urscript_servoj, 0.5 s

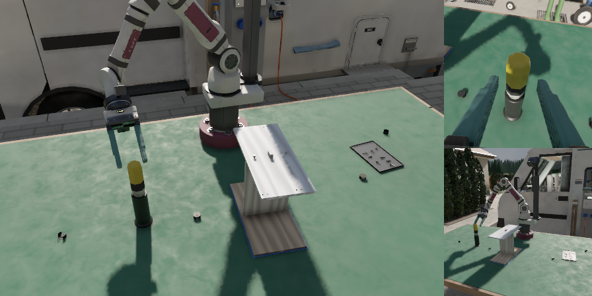R joints 73 31 117 62 67 20, 306 -322 180, 84 8 -53, 9 -100 0, 50. Camera 1079 -308 745, -78 22 -58, 27 96 0
servoj([1.2798, 0.5447, 2.0390, 1.0862, 1.1740, 0.3451])
rq_move(95)

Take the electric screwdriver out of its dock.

servoj([1.2141, 0.6028, 2.0209, 1.1813, 1.1273, 0.3175])
